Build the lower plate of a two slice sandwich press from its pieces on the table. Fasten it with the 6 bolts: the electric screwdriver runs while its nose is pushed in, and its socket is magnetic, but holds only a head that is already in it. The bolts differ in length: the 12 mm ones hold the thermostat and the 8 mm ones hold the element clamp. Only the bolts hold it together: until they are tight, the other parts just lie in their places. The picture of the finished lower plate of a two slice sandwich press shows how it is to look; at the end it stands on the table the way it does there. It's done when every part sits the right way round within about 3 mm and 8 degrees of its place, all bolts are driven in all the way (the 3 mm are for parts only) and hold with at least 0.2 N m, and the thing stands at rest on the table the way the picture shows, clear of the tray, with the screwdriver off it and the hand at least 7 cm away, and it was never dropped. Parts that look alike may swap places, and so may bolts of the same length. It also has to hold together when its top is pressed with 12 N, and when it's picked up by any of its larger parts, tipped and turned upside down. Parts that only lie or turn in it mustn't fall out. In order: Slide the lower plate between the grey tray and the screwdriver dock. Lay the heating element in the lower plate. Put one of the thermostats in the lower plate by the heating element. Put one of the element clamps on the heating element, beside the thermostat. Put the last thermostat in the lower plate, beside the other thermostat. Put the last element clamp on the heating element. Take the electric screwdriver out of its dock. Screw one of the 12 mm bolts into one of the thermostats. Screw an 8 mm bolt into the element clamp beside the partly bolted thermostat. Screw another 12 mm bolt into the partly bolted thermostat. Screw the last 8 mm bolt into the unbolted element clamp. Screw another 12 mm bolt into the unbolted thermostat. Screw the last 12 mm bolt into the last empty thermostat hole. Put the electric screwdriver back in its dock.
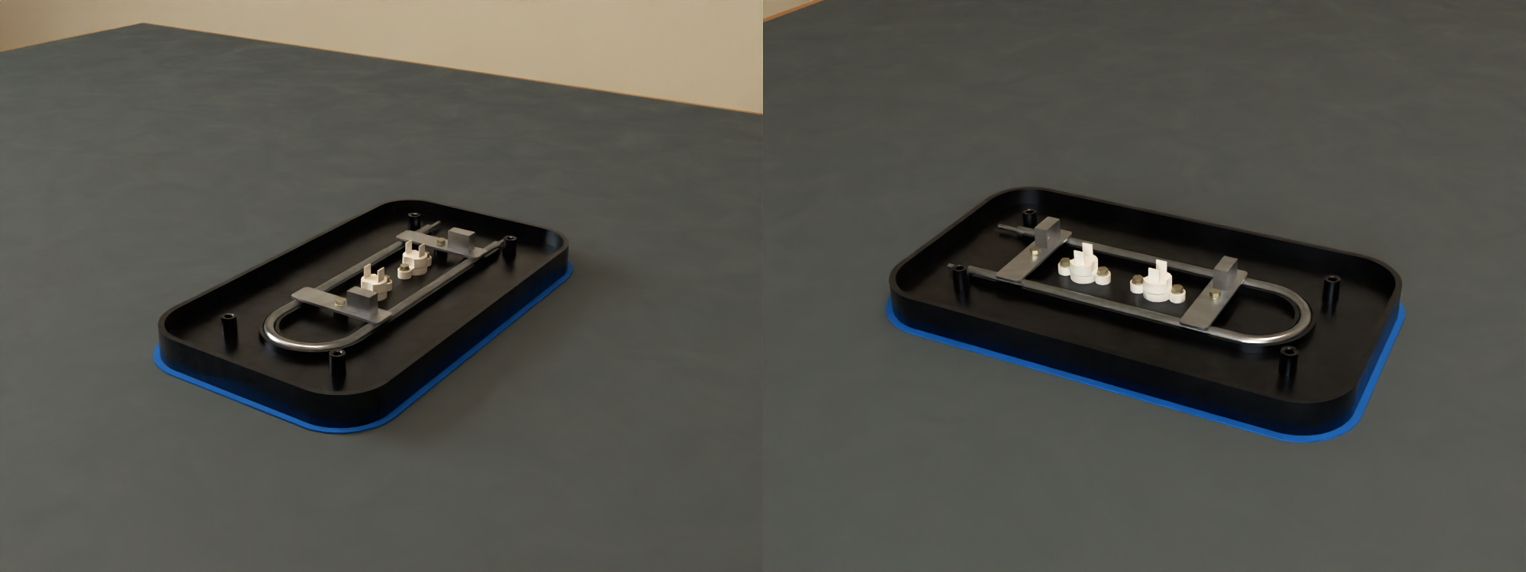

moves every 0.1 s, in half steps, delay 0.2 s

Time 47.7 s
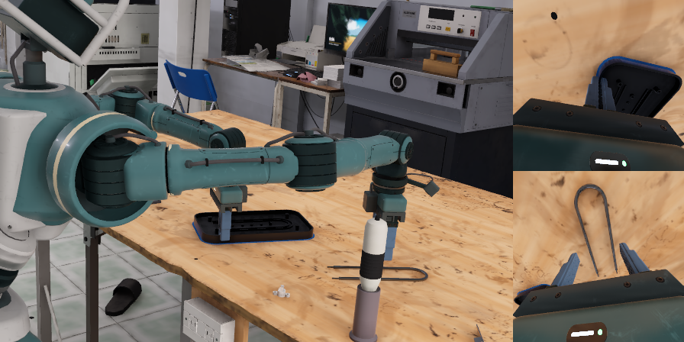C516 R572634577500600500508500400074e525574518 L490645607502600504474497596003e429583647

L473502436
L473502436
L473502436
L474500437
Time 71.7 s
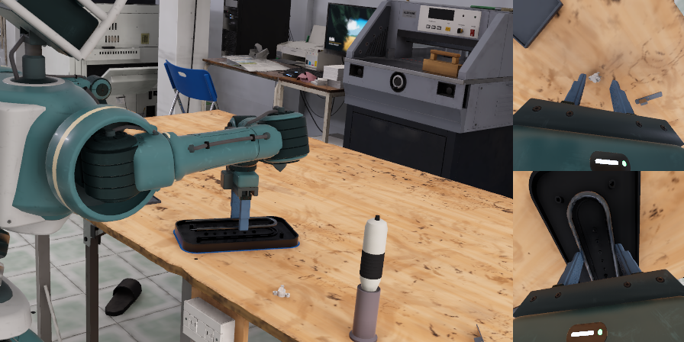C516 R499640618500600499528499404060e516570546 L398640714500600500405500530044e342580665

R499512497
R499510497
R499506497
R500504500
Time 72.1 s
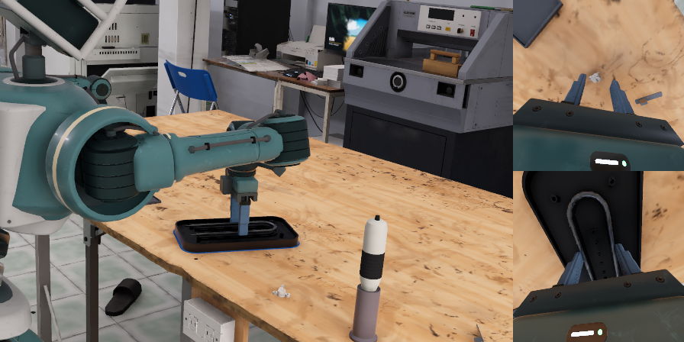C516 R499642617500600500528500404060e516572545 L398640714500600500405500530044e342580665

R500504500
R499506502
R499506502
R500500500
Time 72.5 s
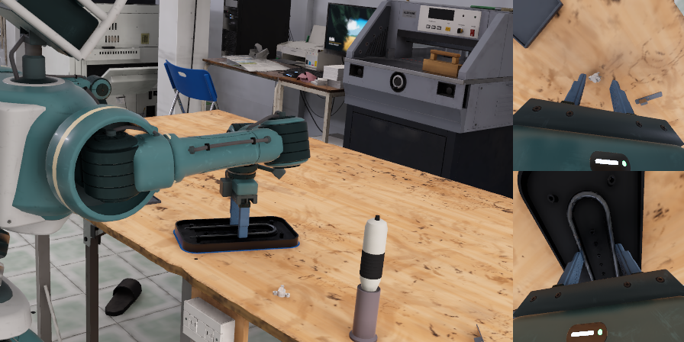C516 R499643617500600500528500404060e516572545 L398640714500600500405500530044e342580665

hold
hold
hold
hold
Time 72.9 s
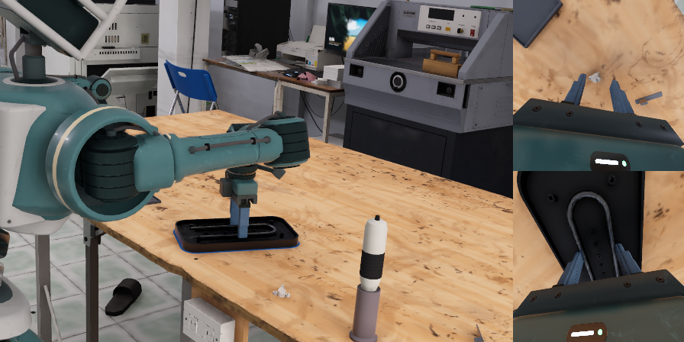C516 R499643617500600500528500404060e516572545 L398640714500600500405500530044e342580665

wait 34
R500500500500500500515
R500500500500500500506
hold
hold
R499492502500500500510
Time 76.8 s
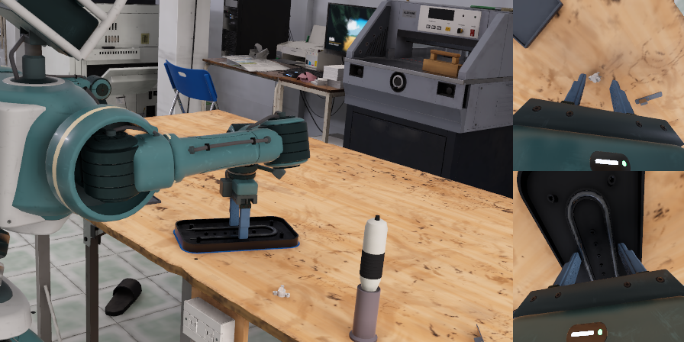C516 R499643617500600500528500404069e516572545 L398640714500600500405500530044e342580665

R499478502
R499468502
R500470500
R501476498
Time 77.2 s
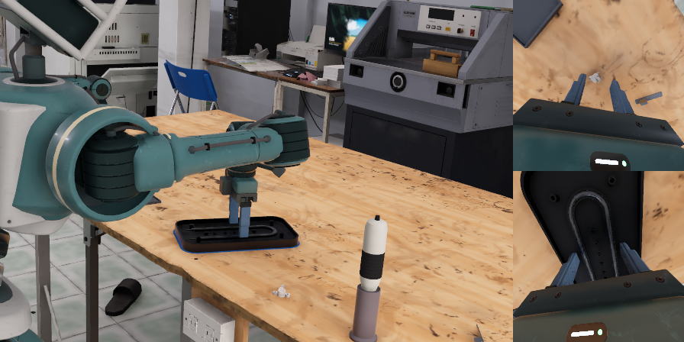C516 R499642618500600500528500404076e516571545 L398640714500600500405500530044e342580665

R501482498
R502488501
R500494500
R500498500
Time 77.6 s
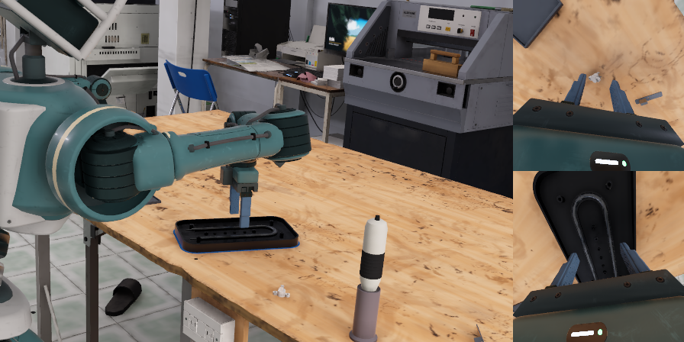C516 R499636617500600500528500404076e516569545 L398640714500600500405500530044e342580665

R500500500
hold
hold
hold
hold
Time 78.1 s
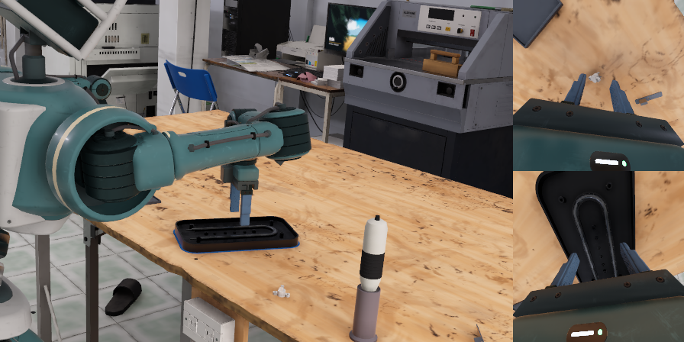C516 R499635617500600500528500404076e516568545 L398640714500600500405500530044e342580665

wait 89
L500500500500500500496
L500500500500512500500
L500498500500530500500
L502496501500550500500
L503496502500566500500
L503496502500574500500
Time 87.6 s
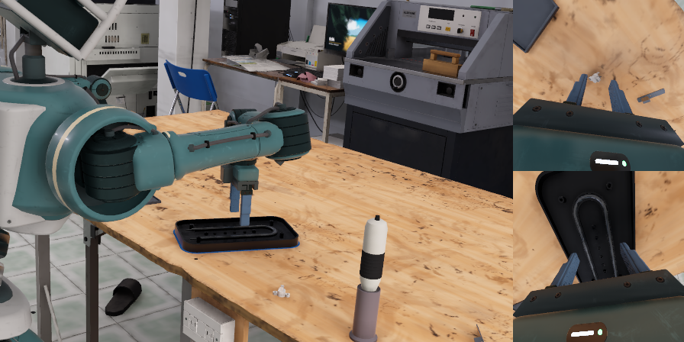C516 R499635617500600500528500404076e516569545 L398640714500600500408500539040e342580665

L502496501500576500500
L502496501500568500500
L503496499500554500500
L503498499500538500500
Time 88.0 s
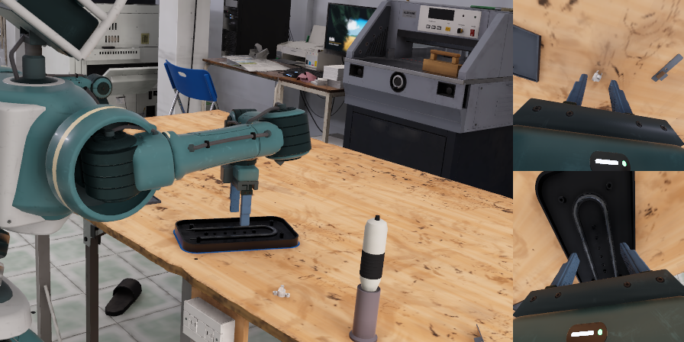C516 R499635617500600500528500404076e516569545 L398639714500600499439501579040e343580665

L500498500500526500500
L500500500500516500500
L500500500500510500500
L500500500500506500500
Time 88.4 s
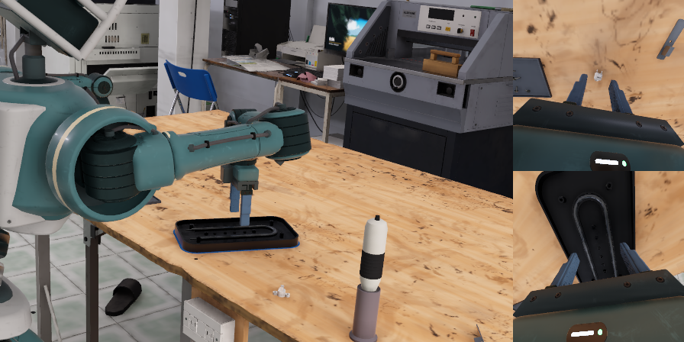C516 R499635617500600500528500404076e516569545 L399638714500600499466501594040e343580665

hold
hold
hold
hold
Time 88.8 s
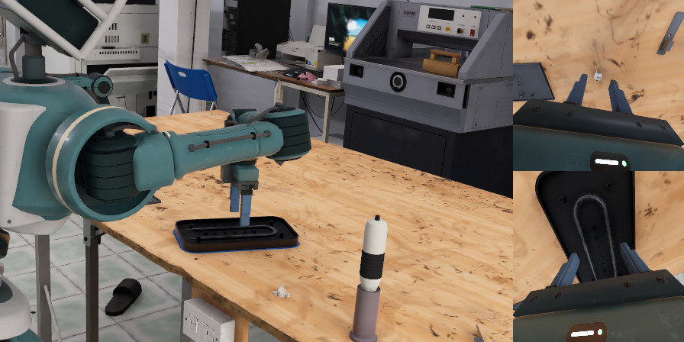C516 R499635617500600500528500404076e516569545 L399638714500600499470501596040e343580665

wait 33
L500500500500500500486
L506512502500502500500
L515524503
L515532503
L508528503
L503524502
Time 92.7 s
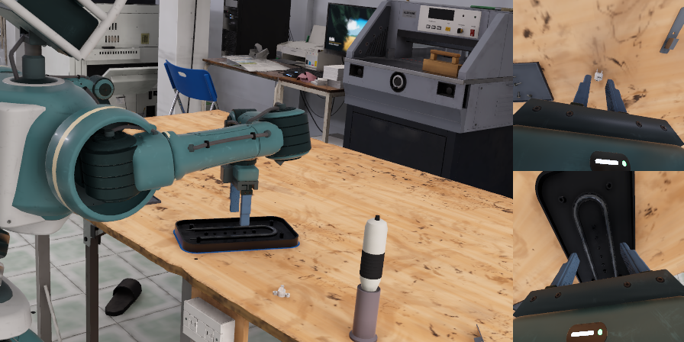C516 R499635617500600500528500404076e516569545 L400641715500600499471501596026e344581666

L501518503
hold
L500504500
hold
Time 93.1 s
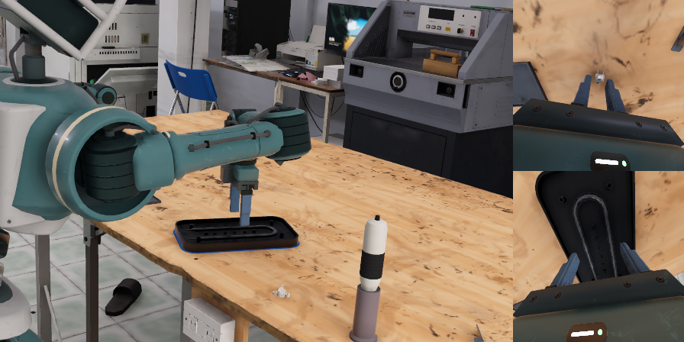C516 R499635617500600500528500404076e516569545 L401646715500600499471501596026e346582666

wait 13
L500500500500500500474
hold
hold
hold
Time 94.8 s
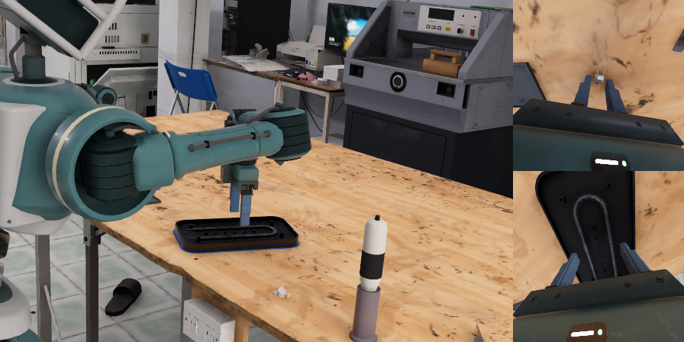C516 R499635617500600500528500404076e516569545 L401646715500600499471501596026e346582666

hold
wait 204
R500500500500500500460
R498488499502502501460 L498486499e497488501
R495470497508502503460 L498464499
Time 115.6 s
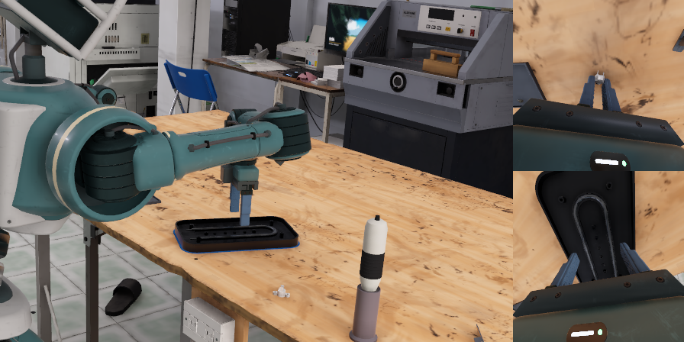C516 R499635617500600500528500404076e516569545 L401646715500600499471501596015e346582666

R484448492525504509460 L504442493499498497500
R469432485547508519468 L510434485496496495500
R461422476563512527500 L526436464491490489500
R455416473567512532500 L545446443486482481500
